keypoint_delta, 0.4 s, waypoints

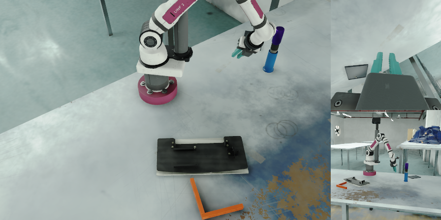R 263 759 950, -20 83 53, -94 -31 12, 13. Camera 857, -5 76 65, 100 6 0

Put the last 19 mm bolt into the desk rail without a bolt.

R529506657487513470486514464
